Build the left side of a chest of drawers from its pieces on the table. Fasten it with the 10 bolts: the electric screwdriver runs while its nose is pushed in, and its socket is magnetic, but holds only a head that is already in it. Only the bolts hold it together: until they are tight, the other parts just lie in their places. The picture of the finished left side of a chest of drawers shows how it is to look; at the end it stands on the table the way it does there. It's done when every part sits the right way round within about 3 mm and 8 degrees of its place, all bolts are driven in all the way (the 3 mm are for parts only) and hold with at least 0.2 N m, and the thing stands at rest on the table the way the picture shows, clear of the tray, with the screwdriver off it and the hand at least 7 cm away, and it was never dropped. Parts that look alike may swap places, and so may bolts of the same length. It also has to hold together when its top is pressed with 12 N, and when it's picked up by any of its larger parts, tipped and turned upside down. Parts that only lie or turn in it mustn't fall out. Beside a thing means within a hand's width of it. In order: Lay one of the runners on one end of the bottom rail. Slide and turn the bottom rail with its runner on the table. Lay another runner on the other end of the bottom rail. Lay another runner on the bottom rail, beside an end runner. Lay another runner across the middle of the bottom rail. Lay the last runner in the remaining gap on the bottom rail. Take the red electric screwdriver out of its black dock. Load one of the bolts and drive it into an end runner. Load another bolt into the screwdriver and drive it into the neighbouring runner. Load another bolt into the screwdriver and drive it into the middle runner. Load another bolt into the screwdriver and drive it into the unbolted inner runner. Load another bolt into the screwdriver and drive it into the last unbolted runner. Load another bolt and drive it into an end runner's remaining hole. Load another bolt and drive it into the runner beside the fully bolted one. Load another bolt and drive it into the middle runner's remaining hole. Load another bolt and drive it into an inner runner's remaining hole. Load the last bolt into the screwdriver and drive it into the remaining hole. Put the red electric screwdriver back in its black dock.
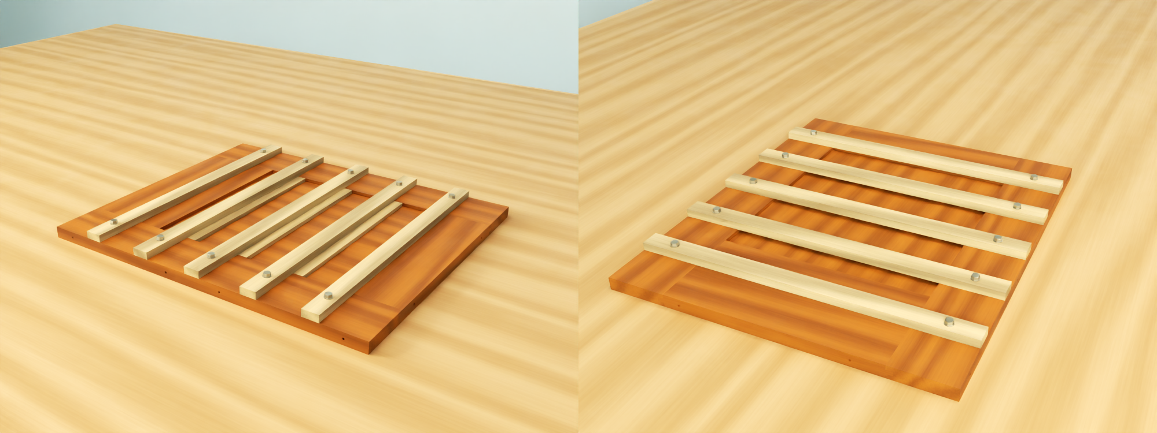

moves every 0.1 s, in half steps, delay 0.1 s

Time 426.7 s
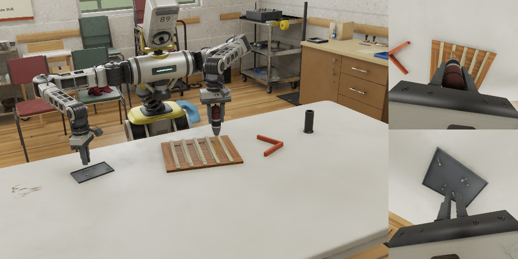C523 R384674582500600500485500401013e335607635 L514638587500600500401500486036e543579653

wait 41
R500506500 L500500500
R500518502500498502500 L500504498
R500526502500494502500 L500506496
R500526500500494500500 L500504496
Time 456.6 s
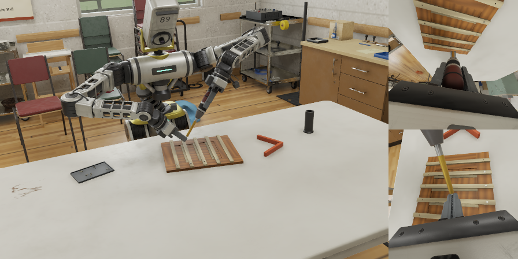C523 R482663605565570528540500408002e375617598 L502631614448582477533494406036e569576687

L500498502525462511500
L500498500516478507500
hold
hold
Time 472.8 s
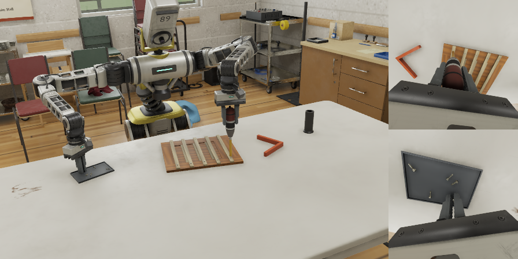C523 R379682579500600500453500412006e336607633 L528641589500600499401500486036e551582657

R511498489 L500504500
R513498489 L500504500
R508498494 L500504500
L500502498
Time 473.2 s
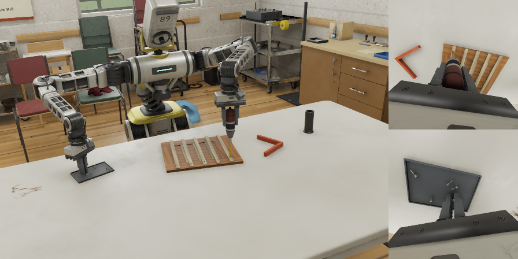C523 R381682577500600500453500412006e337608631 L528642589500600500401500486036e551582657

R500500498500500500515 L500502498
R500500498500500500506 L500504500500500498500
L500506502
L500508502
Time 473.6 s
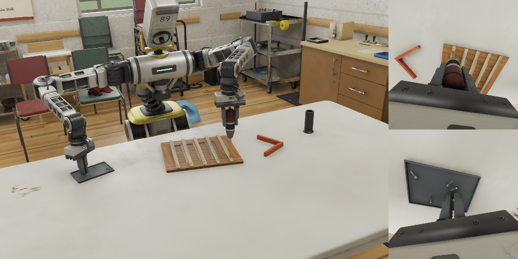C523 R381682577500600500453500412006e337608631 L527643589500600500401500486036e551582657

R496500502 L500508500
R490502507 L500508498
R487502509 L502508498
R485502509
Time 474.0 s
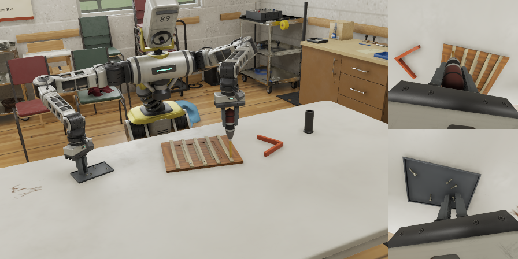C523 R379682578500600500453500412012e336608632 L527643589500600500401500486036e551583657

R486502507 L504508500
L502508500
hold
R500502500500500500488 L500508500
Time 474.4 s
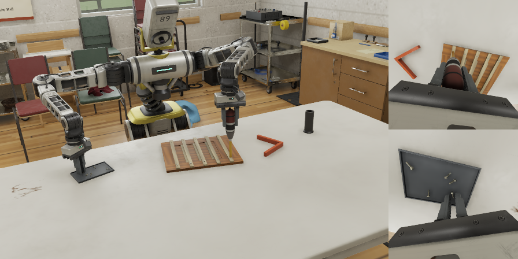C523 R378682579500600500453500412012e336607634 L527643589500600500401500486036e551583657

hold
hold
L502508500
hold
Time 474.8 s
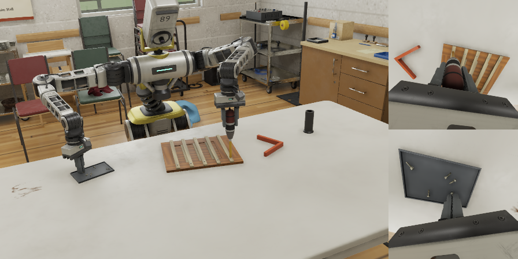C523 R378682579500600500453500412002e336607634 L527643589500600500401500486036e551583657

hold
L500508498
hold
L500510500
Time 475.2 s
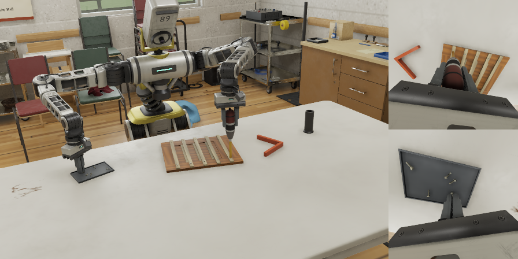C523 R378682579500600500453500412002e336607634 L527643589500600500401500486036e551583657

hold
hold
hold
hold
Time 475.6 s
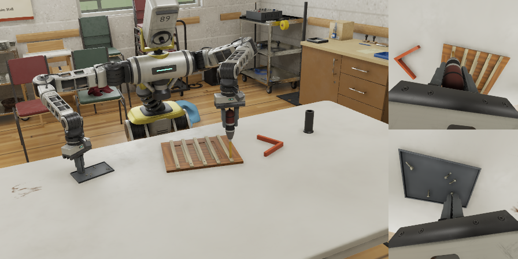C523 R378682579500600500453500412002e336607634 L527644589500600500401500486036e551583657

hold
hold
hold
L502510500
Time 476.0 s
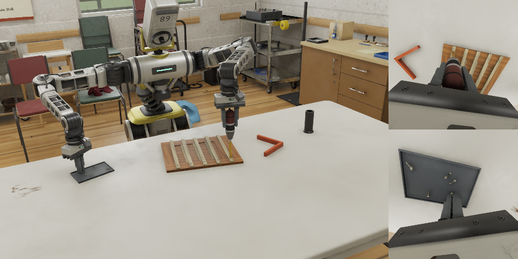C523 R378682579500600500453500412002e336607634 L527644589500600500401500486036e551583657

hold
hold
hold
hold
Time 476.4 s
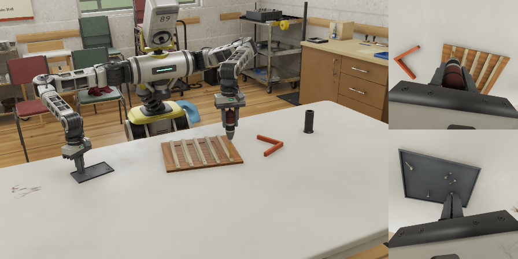C523 R378682579500600500453500412002e336607634 L527644589500600500401500486036e551583657

hold
L500510500
hold
hold
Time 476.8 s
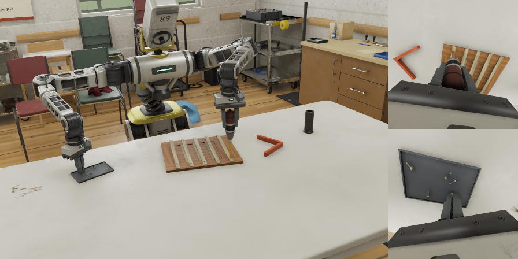C523 R378682579500600500453500412002e336607634 L527644589500600500401500486036e551583657

hold
hold
hold
hold
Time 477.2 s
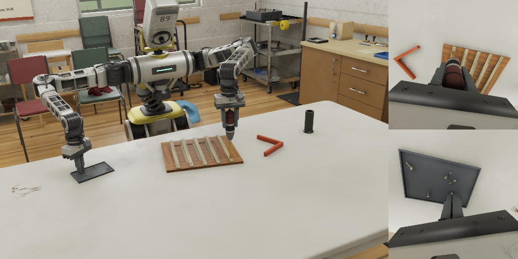C523 R378682579500600500453500412002e336607634 L527644589500600500401500486036e551583657

hold
L502510500
hold
hold
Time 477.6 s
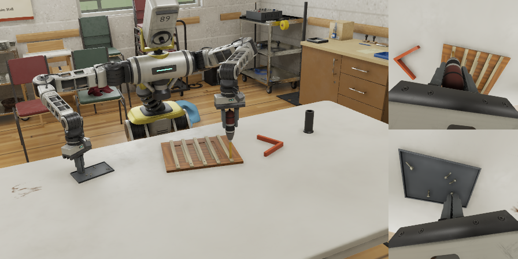C523 R378682579500600500453500412002e336607634 L527644589500600500401500486036e551583657

hold
hold
hold
hold
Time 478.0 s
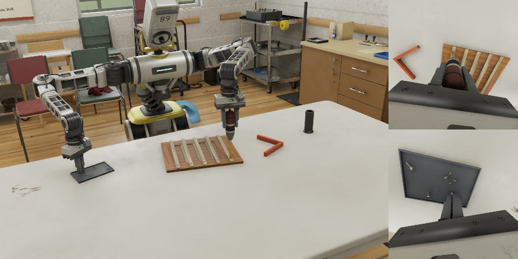C523 R378682579500600500453500412002e336607634 L527644589500600500401500486036e551583657

hold
hold
hold
hold
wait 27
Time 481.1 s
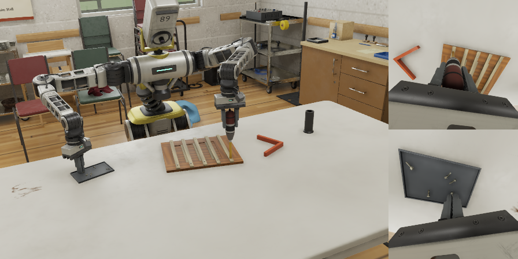C523 R378682579500600500453500412002e336607634 L527644589500600500401500486036e551583657

hold
hold
hold
hold
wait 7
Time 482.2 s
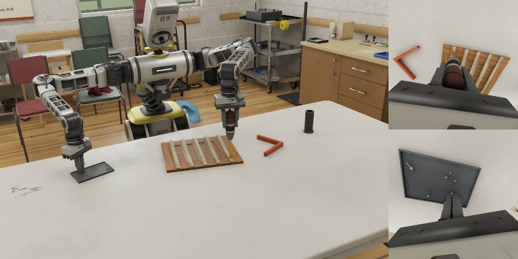C523 R378682579500600500453500412002e336607634 L527644589500600500401500486036e551583657

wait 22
R500494500
R502476500500498498500
R516460501500496494500
R547462509501494490500
R577472517501490488500
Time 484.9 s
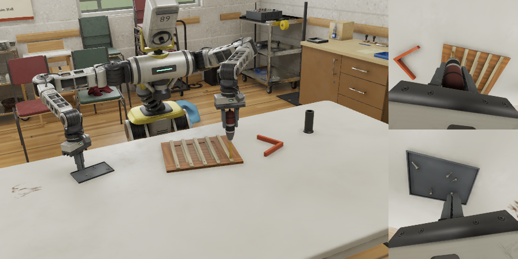C523 R380676579503600500454501411002e335607635 L527644589500600500401500486036e551583657

R596486522501490486500
R602498526501490484500
R604502526499490484500
R606500526499490484500
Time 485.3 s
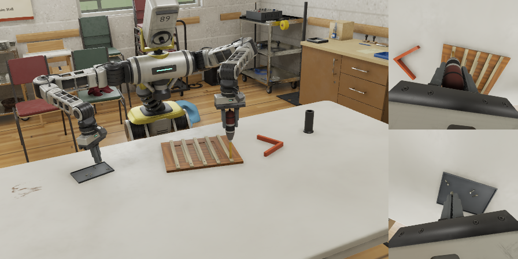C523 R401674585514599501462506408002e339608628 L527644589500600500401500486036e551583657

R604498524499488484500
R604498524499488484500e531506456
R604500526497490482500
R604500526497490482500
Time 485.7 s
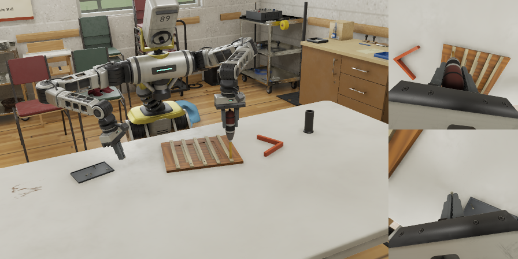C523 R424673590525597501471509405002e346610618 L527644589500600500401500486036e551583657

R602500526497490484500e547514451
R604498524497490484500
R604496524497490484500
R602498526497490484500
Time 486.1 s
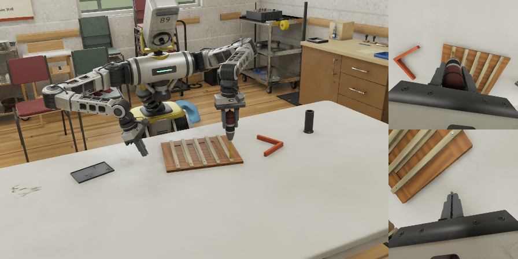C523 R447673596537593502479510403002e358614607 L527644589500600500401500486036e551584657

R602500524497490484500
R604500524497490482500
R604498526495490482500
R602498528495490484500
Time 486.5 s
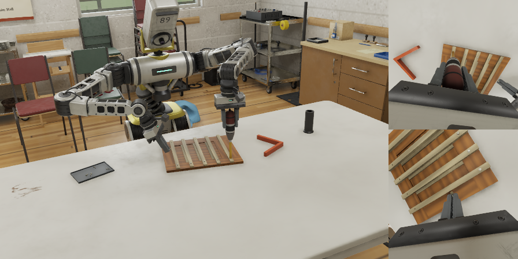C523 R469673602548588503488510401002e373619599 L527644589500600500401500486036e551584657

R602498526495492484500
R604498524495492482500e579518483
R604498524495492482500
R604498524493492484500
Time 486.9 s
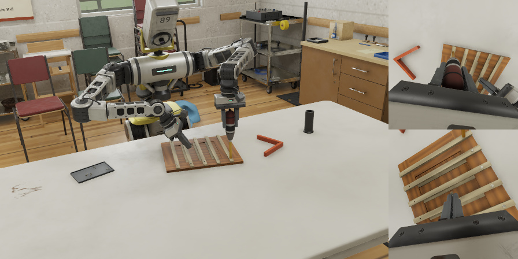C523 R492672608558582503496507400002e391623595 L527644589500600500401500486036e551583657

R604500524493492484500
R602498524493492482500
R599500522493492484500
R585506519495494486500e569516512
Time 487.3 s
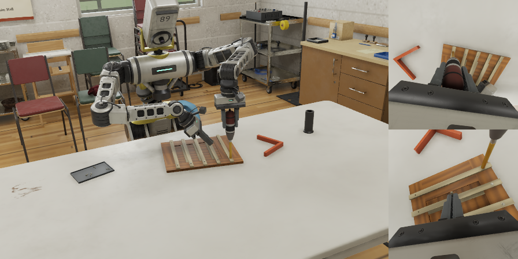C523 R517672614568574504504502400002e410629596 L527644589500600500401500486036e551583657

R551520511495496490500
R518532503
R502528498
R500516496
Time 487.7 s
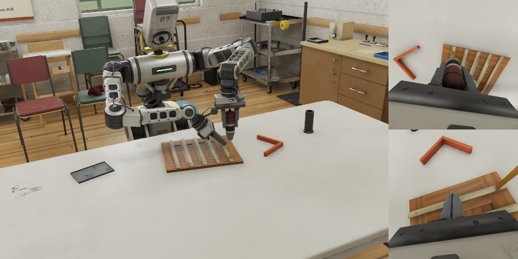C523 R524677616571571504506500400002e415632598 L527644589500600500401500486036e551583657

hold
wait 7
L502506500
L502502500
L500496500
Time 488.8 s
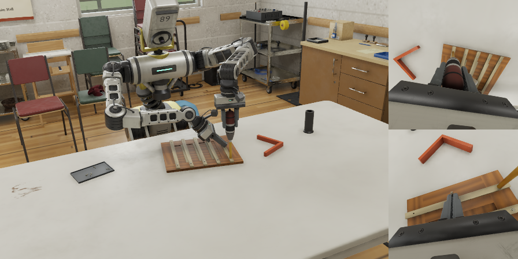C523 R525677616571570504506500400002e415633598 L527644589500600500401500486036e551583657

L500492500
L500484500
R498508498 L502470500
R496500498 L498458504500500502500
